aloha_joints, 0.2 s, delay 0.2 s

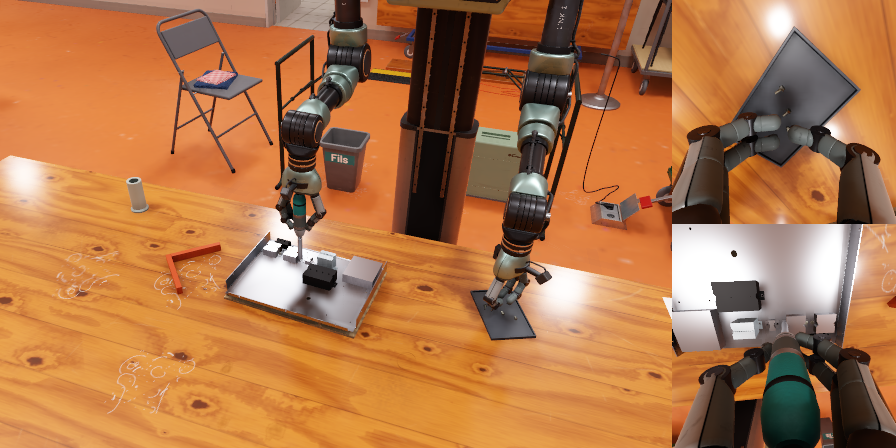R joints -8 -3 96 -5 -86 92, 372 -226 122, 2 -3 -100, -5 -100 3, 18, tips 0 -18 145, 12 20 146, -12 16 146. L joints -1 0 71 1 -69 148, 380 242 27, 0 0 -100, 85 -53 0, 7, tips 0 13 129, 12 -11 131, -12 -11 130. Torso joints 932. Base. Camera 1317 167 827, -78 -26 -57, -32 95 2
[-0.019, 0.008, 1.233, 0.011, -1.210, 2.583, 0.05, 0.000, 0.013, 0.129, 0.012, -0.011, 0.131, -0.012, -0.011, 0.130, -0.144, -0.055, 1.672, -0.081, -1.507, 1.614, 0.15, 0.000, -0.018, 0.145, 0.012, 0.020, 0.146, -0.012, 0.016, 0.146, 0.932, 0.000, 0.000, 0.000]

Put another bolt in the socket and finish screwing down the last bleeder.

[-0.019, 0.008, 1.234, 0.011, -1.212, 2.584, 0.06, 0.000, 0.012, 0.130, 0.012, -0.011, 0.131, -0.012, -0.011, 0.130, -0.142, -0.046, 1.655, -0.071, -1.496, 1.616, 0.03, 0.000, 0.006, 0.134, 0.012, -0.005, 0.135, -0.012, 0.000, 0.139, 0.932, 0.000, 0.000, 0.000]
